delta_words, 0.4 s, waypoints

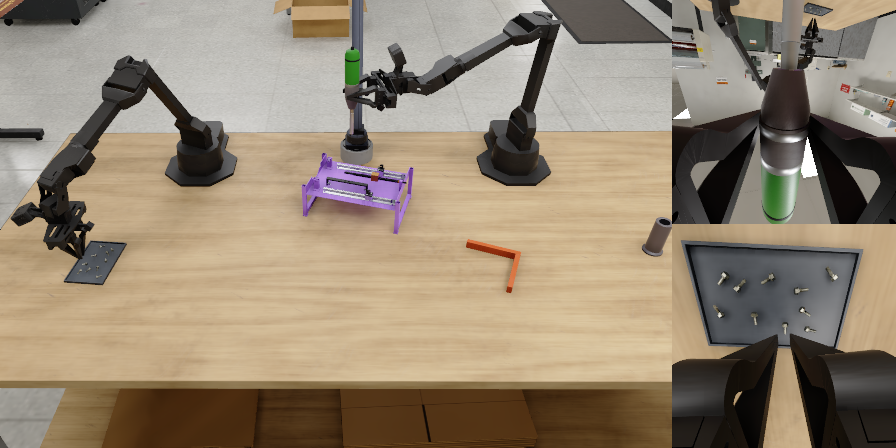R -629 917 1031, 0 100 0, -1 0 -100, 11. L 28 652 1338, -97 -2 -23, 23 0 -97, 36. Camera 956, -1 63 78, 100 1 0

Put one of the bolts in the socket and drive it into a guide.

R down 3 cw 1 open 1 L close 10
